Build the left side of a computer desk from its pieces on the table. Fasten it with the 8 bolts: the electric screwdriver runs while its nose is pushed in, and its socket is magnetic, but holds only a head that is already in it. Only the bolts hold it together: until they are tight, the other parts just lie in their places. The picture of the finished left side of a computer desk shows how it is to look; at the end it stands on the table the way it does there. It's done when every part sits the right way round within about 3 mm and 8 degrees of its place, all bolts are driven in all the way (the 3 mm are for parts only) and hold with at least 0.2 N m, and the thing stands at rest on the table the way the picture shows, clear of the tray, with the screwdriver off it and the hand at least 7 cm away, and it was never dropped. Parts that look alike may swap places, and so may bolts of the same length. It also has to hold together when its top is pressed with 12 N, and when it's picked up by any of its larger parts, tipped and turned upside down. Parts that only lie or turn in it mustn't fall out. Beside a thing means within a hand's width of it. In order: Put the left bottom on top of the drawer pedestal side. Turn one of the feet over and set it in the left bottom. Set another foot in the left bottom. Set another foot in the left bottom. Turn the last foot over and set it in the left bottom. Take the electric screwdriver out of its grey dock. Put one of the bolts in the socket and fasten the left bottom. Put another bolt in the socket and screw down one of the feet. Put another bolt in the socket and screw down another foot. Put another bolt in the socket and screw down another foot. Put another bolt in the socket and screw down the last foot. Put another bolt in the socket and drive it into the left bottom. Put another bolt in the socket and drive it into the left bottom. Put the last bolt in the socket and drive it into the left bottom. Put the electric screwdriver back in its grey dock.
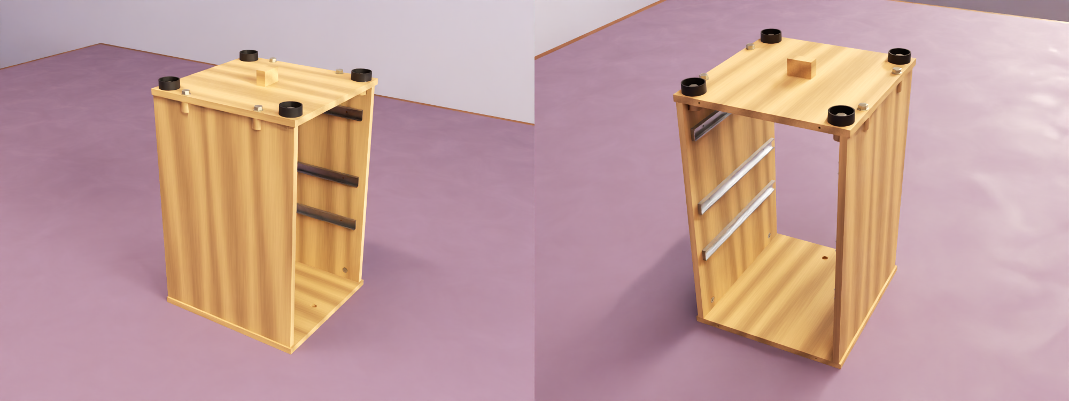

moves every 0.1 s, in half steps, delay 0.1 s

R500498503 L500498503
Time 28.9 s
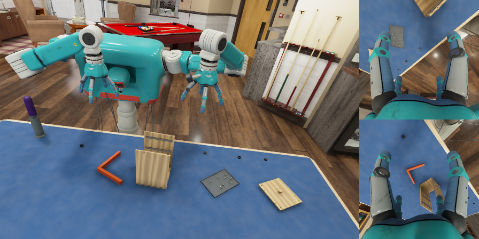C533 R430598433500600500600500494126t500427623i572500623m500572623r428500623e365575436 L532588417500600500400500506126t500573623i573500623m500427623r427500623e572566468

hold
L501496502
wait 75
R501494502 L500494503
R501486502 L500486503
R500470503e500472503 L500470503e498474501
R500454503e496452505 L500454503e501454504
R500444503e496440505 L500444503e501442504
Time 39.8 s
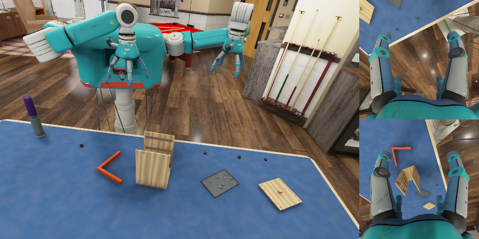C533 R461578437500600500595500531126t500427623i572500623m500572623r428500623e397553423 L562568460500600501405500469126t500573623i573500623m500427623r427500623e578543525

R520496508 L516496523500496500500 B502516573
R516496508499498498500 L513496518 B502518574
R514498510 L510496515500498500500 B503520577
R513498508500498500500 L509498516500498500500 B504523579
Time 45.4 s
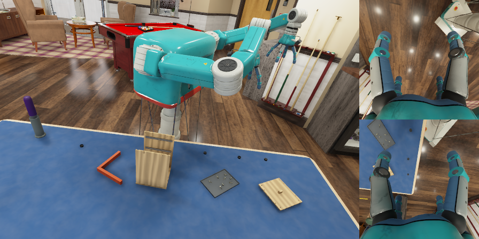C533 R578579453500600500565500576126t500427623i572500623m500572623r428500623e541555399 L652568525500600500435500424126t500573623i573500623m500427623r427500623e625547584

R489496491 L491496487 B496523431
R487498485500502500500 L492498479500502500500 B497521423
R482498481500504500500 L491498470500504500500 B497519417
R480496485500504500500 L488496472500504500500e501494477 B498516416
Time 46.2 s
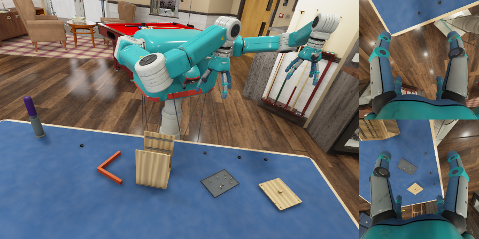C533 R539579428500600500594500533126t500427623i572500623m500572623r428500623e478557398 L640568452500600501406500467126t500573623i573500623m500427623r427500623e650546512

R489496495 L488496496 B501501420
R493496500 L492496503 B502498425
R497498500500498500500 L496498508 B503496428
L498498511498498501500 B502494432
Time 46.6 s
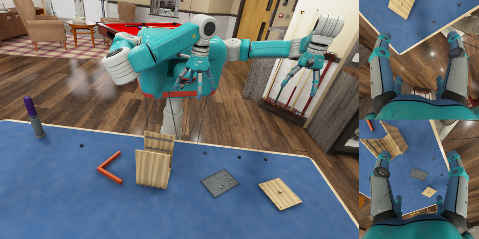C533 R522578424501600500599500513126t500427623i572500623m500572623r428500623e460557405 L625568428500600501401500486126t500573623i573500623m500427623r427500623e649546488

R500498500501496502500 L499498513498496501500 B502491438
R501496502 L504496517500494500500 B502489443
R504496499500496500500 L507498517 B501487450
R506498498500494500500 L508498519500494500500 B501485457
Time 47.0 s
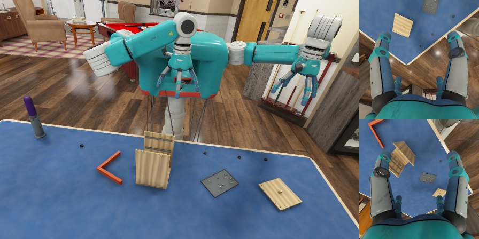C533 R507578422500600500600500496126t500427623i572500623m500572623r428500623e442557416 L609568409500600500400500503126t500573623i573500623m500427623r427500623e646546463

R510496500500492500500 L512496524500494500500 B500483463
R510496500500494500500 L512496521500494500500 B499482472
R512496504498494501500 L516496523500494500500e514506517 B499481474
R508496504 L511496519500496500500 B498479477
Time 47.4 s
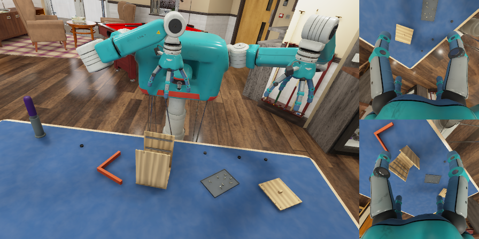C533 R500579421500600501599500489126t500427623i572500623m500572623r428500623e435557424 L601568401500600500401500511126t500573623i573500623m500427623r427500623e644546451

R507498500499496498500 L510498515500496500500 B498478485
R510498500500496500500 L514496520500494500500 B498478487
R510496500500496500500 L513496518
R511496502500494500500 L514496517500496500500
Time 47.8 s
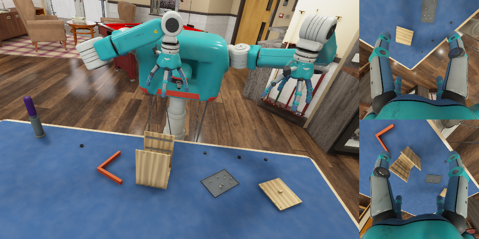C533 R499578422500600500599500489126t500427623i572500623m500572623r428500623e434556427 L600568401500600500401500511126t500573623i573500623m500427623r427500623e645546449

R508498501 L511498512e508506511
R506498501500498500500 L507498510500498500500
L505498507500498500500
R503496500 L503496505
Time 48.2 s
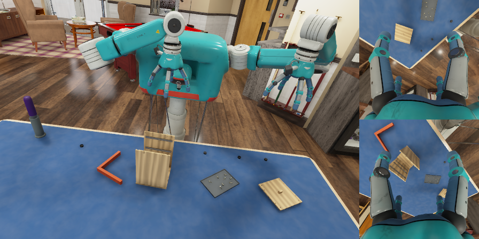C533 R500579422500600500600500491126t500427623i572500623m500572623r428500623e435556427 L602568403500600500400500509126t500573623i573500623m500427623r427500623e646547450

hold
hold
L501498502
R500498503500498500500
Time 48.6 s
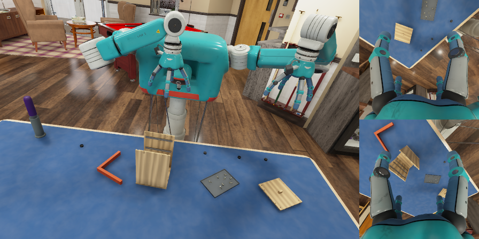C533 R500578422500600500600500491126t500427623i572500623m500572623r428500623e435556428 L602568403500600500400500509126t500573623i573500623m500427623r427500623e646547451

R500498503500500500500 L500496503 B500500500
R501496502
hold
hold
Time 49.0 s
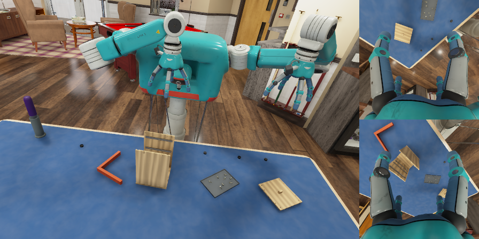C533 R500578422500600500600500490126t500427623i572500623m500572623r428500623e435556428 L602568404500600500400500509126t500573623i573500623m500427623r427500623e646547451

hold
hold
hold
hold
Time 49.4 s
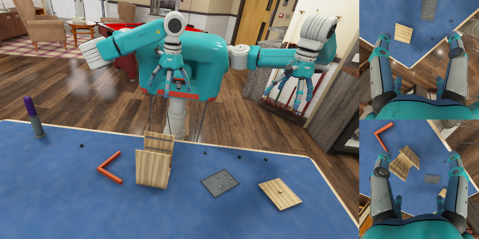C533 R500579422500600500600500491126t500427623i572500623m500572623r428500623e435556428 L602568403500600500400500509126t500573623i573500623m500427623r427500623e646547451

hold
hold
hold
hold
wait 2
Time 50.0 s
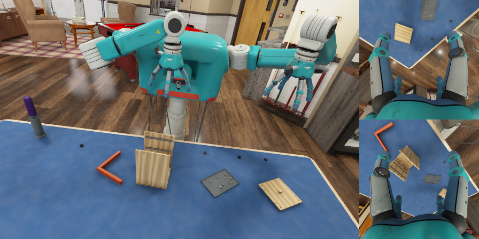C533 R500579422500600500600500491126t500427623i572500623m500572623r428500623e435556428 L602568403500600500400500509126t500573623i573500623m500427623r427500623e646547451

hold
hold
hold
hold
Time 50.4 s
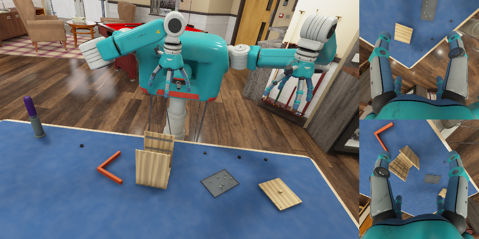C533 R500579422500600500600500491126t500427623i572500623m500572623r428500623e435556428 L602568403500600500400500509126t500573623i573500623m500427623r427500623e646547451

hold
hold
hold
hold
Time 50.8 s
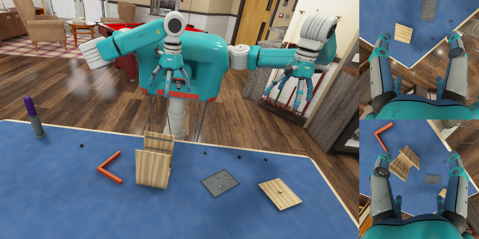C533 R500579422500600500600500491126t500427623i572500623m500572623r428500623e435556428 L602568403500600500400500509126t500573623i573500623m500427623r427500623e646547451

hold
hold
hold
Li501500499r499500499
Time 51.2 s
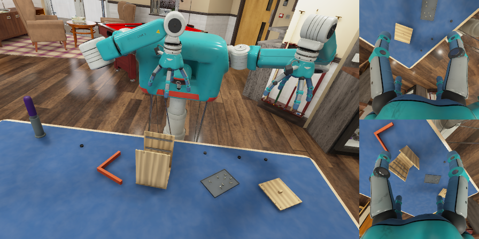C533 R500579422500600500600500491126t500427623i572500623m500572623r428500623e435556428 L602568403500600500400500509126t500573623i573500623m500427623r427500623e646547451

Li508500497r493500497
Li514500493r486500493
Li513500493r486500492
Li516500488r487500491
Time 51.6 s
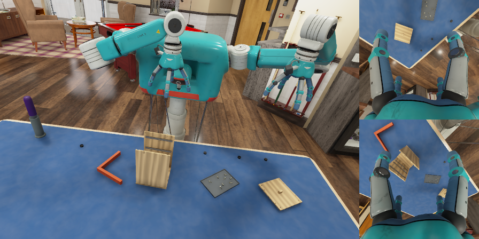C533 R500579422500600500600500491126t500427623i572500623m500572623r428500623e435556428 L602568403500600500400500509126t500573623i582500619m500427623r418500619e646547451

Lr489500492
Li509500493
Lr495500496
Lr497500497
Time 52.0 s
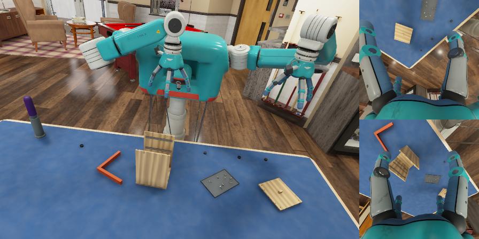C533 R500579422500600500600500491126t500427623i572500623m500572623r428500623e435556428 L602568404500600500400500509126t500573623i595500610m500427623r407500611e646547451

Lr498500498
hold
hold
hold
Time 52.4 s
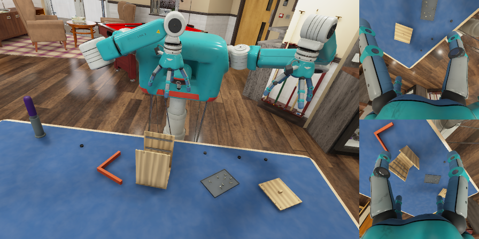C533 R500579422500600500600500491126t500427623i572500623m500572623r428500623e435556428 L602568404500600500400500509126t500573623i597500608m500427623r404500609e646547451

hold
hold
hold
hold
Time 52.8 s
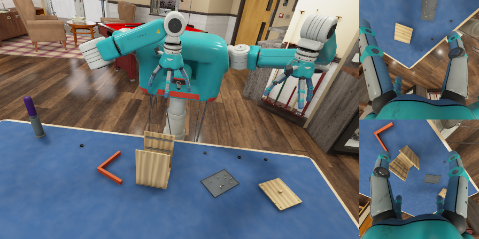C533 R500579422500600500600500491126t500427623i572500623m500572623r428500623e435556428 L602568404500600500400500509126t500573623i596500608m500427623r404500608e646547451

hold
hold
L501500502t500496500m500504500
L503510498500498500500t500488500m500512500e503496508
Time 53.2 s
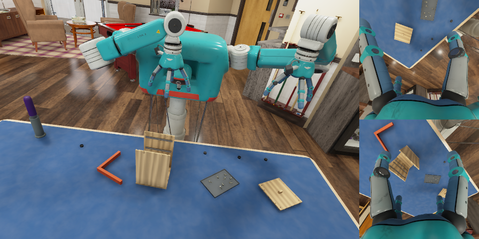C533 R500579422500600500600500491126t500427623i572500623m500572623r428500623e435556428 L602568404500600500400500509126t500573623i596500608m500427623r404500608e646547451

L508526494500494500500t500488500m500512500e509492516
L517552490500490500500t500490500m500511500e515492524
L526576484500488500500t500493500m500511500
L529592482500486500500t500495500m500511500
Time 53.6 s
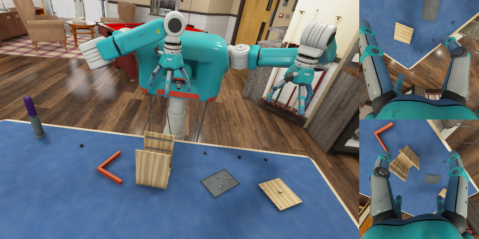C533 R500578422500600500600500491126t500427623i572500623m500572623r428500623e435556428 L605577401501600501400501504104t500559624i596500608m500441623r404500608e649546455

L529596479498486501500t500495500m500511500
L531596481498484501500t500494499m500511499
L529594482499484498500t500493499m500511496
R500496503 L529594482499484498500t500492500m500512493
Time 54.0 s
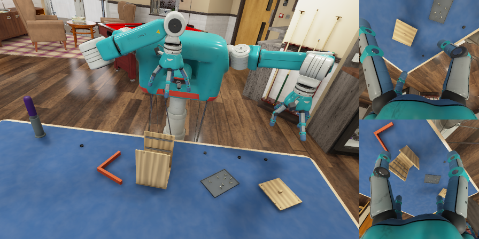C533 R500579422500600500600500491126t500427623i572500623m500572623r428500623e435556428 L611599397500600501400500492084t500552623i596500608m500454623r404500608e651553457

L528596480498484501500t500492500m500513489
L528596480498484501500t500492498m500512491
L528596480500484500500t500492495m500511494
L529594479500486500500t500490492m500510498
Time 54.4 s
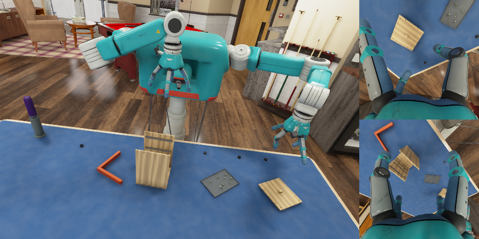C533 R500579422500600500600500491126t500427623i572500623m500572623r428500623e435556428 L616618393500600500402500482061t500543623i596500608m500469613r404500608e651559456

L529596479499486498500t500488490m500506499
L529596479497484500500t500489493m500504500
L529594479498484501500t500492496
L526586482500486500500t500494499
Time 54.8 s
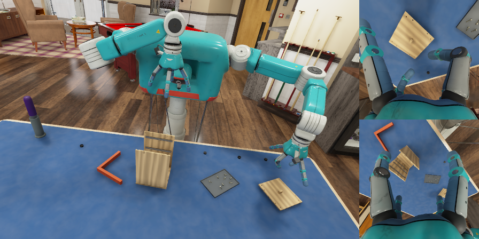C533 R500579422500600500600500491126t500427623i572500623m500572623r428500623e435556428 L624642387500600500405500469037t500528612i596500608m500477611r404500608e649572452

L520576486499490498500t500495499
L511554492t500505501m500504498
L504530499497498500500t500498500m500501500
L501510502
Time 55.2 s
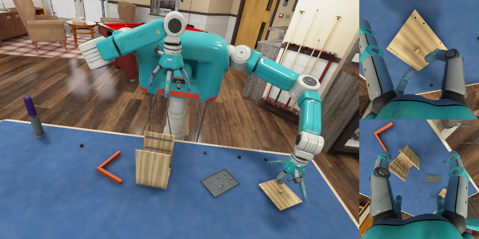C533 R500579422500600500600500491126t500427623i572500623m500572623r428500623e435556428 L627657385500600501407500463032t500524611i596500608m500479611r404500608e646579450

L501500502500498500500m500498501
hold
L500496503500500500500m500499500
L500496503
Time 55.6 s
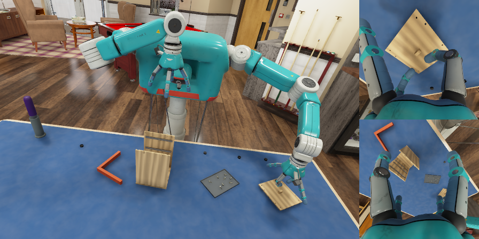C533 R500579422500600500600500491126t500427623i572500623m500572623r428500623e435556428 L627659385500600500407500462030t500522611i596500608m500479611r404500608e646580450

hold
hold
hold
hold
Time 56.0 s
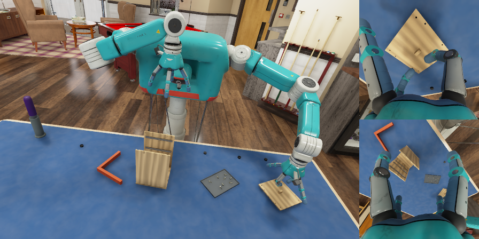C533 R500579422500600500600500491126t500427623i572500623m500572623r428500623e435556428 L627659385500600500407500463030t500522611i596500608m500478611r404500608e646580450

hold
hold
hold
hold
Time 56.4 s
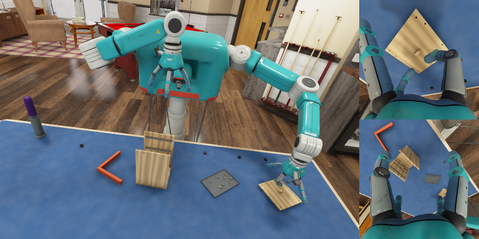C533 R500579422500600500600500491126t500427623i572500623m500572623r428500623e435556428 L627659385500600500407500463030t500522611i596500608m500478611r404500608e646580450

hold
hold
hold
hold
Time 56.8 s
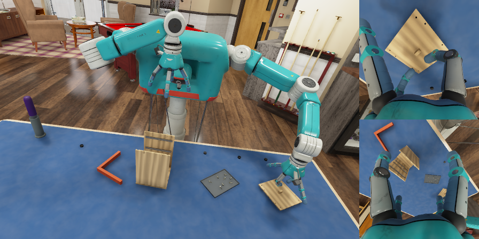C533 R500579422500600500600500491126t500427623i572500623m500572623r428500623e435556428 L627659385500600500407500463030t500522611i596500608m500478611r404500608e646580450

hold
hold
hold
hold
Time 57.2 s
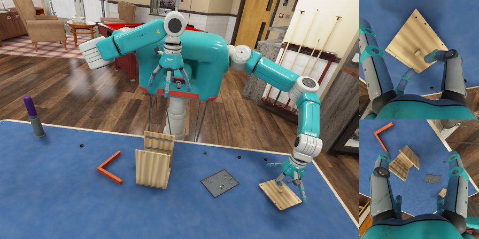C533 R500579422500600500600500491126t500427623i572500623m500572623r428500623e435556428 L627659385500600500407500463030t500522611i596500608m500478611r404500608e646580450

hold
hold
hold
hold
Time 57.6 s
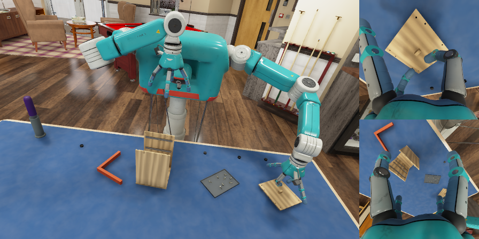C533 R500579422500600500600500491126t500427623i572500623m500572623r428500623e435556428 L627659385500600500407500463030t500522611i596500608m500478611r404500608e646580450

hold
hold
hold
L500506500
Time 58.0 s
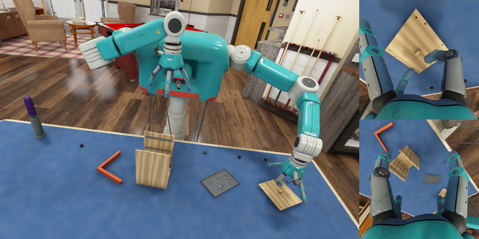C533 R500579422500600500600500491126t500427623i572500623m500572623r428500623e435556428 L627659385500600500407500463030t500522611i596500608m500478611r404500608e646580450

L502516499500502500500
L503532498
L503542498500502500500
L502542499
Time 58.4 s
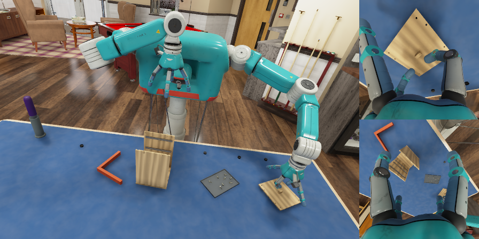C533 R500579422500600500600500491126t500427623i572500623m500572623r428500623e435556428 L628664384500600500407500463030t500522611i596500608m500478611r404500608e644584449

L502534499
L500522500
L500512503
L500504503
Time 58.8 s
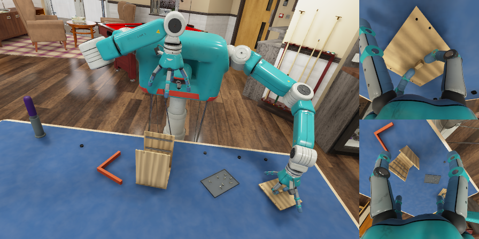C533 R500579422500600500600500491126t500427623i572500623m500572623r428500623e435556428 L628671384500600500407500464030t500522611i596500608m500478611r404500608e642587448

hold
hold
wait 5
Lt500495500m500505500
hold
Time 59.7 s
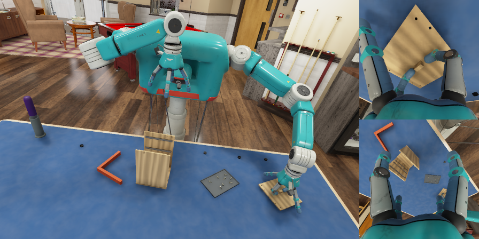C533 R500579422500600500600500491126t500427623i572500623m500572623r428500623e435556428 L628672384500600500407500464030t500522611i596500608m500478611r404500608e642587448

Lt500495500m500505500
Lt500496500m500505500
Lt500496500m500505500
Lt500496500m500505500
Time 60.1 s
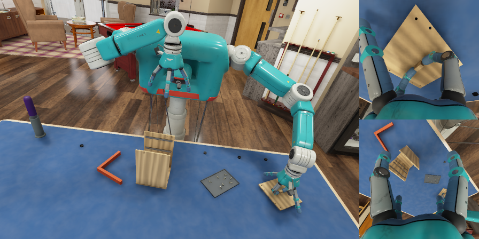C533 R500579422500600500600500491126t500427623i572500623m500572623r428500623e435556428 L628672384500600500407500464018t500516611i596500608m500484611r404500608e642587448

Lt500496500m500500499
Lt500499499m500502498
Lt500498497i497500502m500506496r503500502
Lt500497497i495500505m500507497r505500504
